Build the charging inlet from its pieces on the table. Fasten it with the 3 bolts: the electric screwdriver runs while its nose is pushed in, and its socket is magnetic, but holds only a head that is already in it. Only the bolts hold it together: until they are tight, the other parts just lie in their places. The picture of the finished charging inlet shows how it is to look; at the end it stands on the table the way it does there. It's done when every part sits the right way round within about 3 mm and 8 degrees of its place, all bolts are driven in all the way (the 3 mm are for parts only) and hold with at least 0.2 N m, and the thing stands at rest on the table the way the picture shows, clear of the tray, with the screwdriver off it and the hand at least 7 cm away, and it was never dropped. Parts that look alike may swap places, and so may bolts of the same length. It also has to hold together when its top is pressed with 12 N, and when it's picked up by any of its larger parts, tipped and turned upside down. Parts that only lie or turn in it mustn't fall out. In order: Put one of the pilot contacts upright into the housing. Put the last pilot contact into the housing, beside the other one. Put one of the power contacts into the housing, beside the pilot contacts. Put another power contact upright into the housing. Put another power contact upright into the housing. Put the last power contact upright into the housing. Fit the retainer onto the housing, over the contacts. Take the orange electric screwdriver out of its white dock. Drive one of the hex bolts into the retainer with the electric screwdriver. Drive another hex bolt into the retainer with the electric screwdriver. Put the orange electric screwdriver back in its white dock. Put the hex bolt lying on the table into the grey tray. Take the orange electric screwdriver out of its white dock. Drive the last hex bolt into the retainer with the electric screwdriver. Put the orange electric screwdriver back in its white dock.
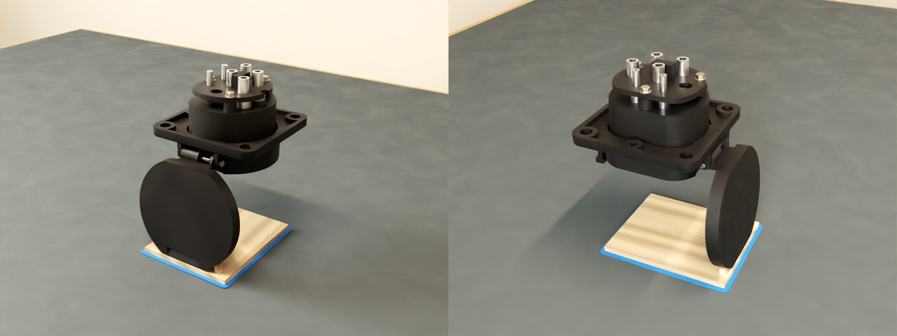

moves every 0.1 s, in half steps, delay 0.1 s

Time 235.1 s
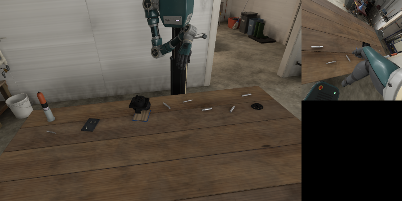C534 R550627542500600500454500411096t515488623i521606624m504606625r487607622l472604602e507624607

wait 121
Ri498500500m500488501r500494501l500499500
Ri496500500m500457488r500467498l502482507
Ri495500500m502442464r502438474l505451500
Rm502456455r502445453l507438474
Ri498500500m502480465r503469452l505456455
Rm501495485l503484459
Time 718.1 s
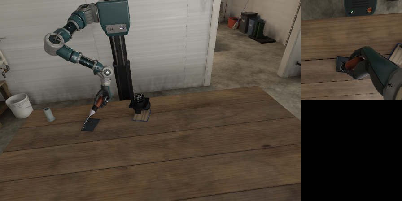C534 R402667495450546426526589537026t516526624i524567625m507567626r490543556l478542551e360574510

R486538537476478516500e503564528
R487536529481482512500e499556528
R492530517487488509500t503531489e498542524
R495524508492494503500
R496518500496496502500e492520515
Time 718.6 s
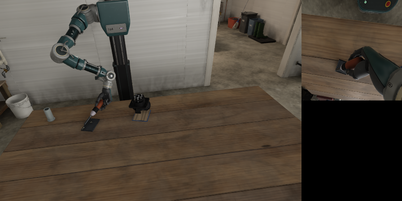C534 R400676501458529414513596526026t516526624i524567625m507567626r490543556l478542551e360587516

R494512495
R492506495
R492500495
R494498497
R496498500
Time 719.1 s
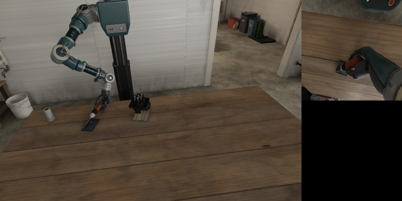C534 R398678499458529414513596526026t516526624i524567625m507567626r490543556l478542551e359588518

hold
hold
R502498502500502500500
Rt502531489
hold
hold
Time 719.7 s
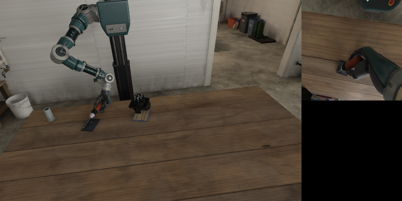C534 R397678499458529414513596526026t515526624i524567625m507567626r490543556l478542551e358588518

R502498498
R501496494
R501496492
R499498494
R500498496
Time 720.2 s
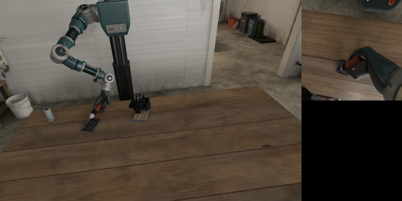C534 R397678498458529414513596526026t515526624i524567625m507567626r490543556l478542551e358587518

R500498496
R499498494i497483494
R502498502t504531488
Rt504531489
hold
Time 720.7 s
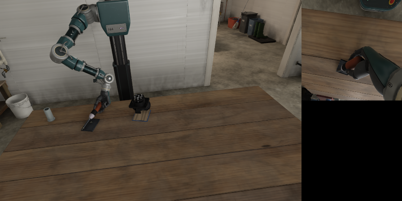C534 R397678497458529414513596526026t515526624i523567625m506567626r490543556l478542551e358587518

R500498502
hold
hold
hold
R500498500
R498498498e491504507
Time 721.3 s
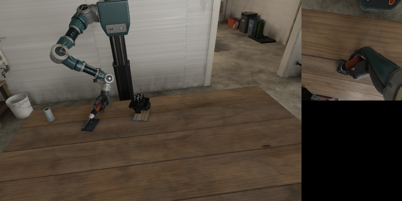C534 R397678497458529414513596526026t516526624i523567625m506567626r490543556l478542551e358587518

R496498496
R495500493e485506511
R495500489
R495500489t502531489
R495498487
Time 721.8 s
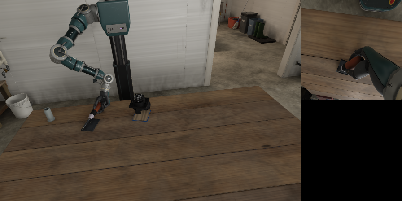C534 R397678497458529414513596526026t515526624i523567625m506567625r490543556l478542551e356588519

hold
hold
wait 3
R498498498
R502496504
R505494509
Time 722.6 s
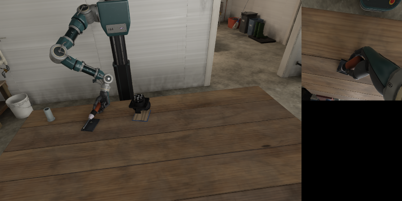C534 R397678497458529414513596526026t515526624i523567625m506567625r490543556l478542551e356588520

R507488511
R507478511502500500500
R505464509506500497500
R502454500515500493500
R497448490525500488500
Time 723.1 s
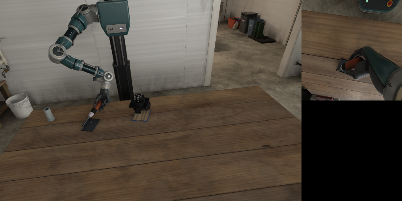C534 R398672498459533415515594530026t515526624i523567625m506567626r490543556l478542551e352584519

R494448479532500485500
R493446473534500483500i498484495
R491448469534500481500
R491450467534500481500
R489454467534502483500
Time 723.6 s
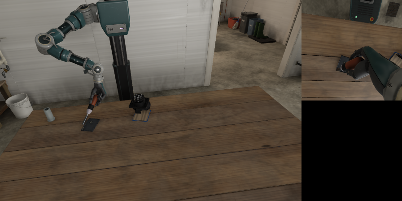C534 R395660492466562429528578556026t515526624i523567625m506567626r490543556l478542551e340567519

R489458465534502483500
R488462463536500483500
R486464460534500483500
R484466458534500483500
R482468456534500483500
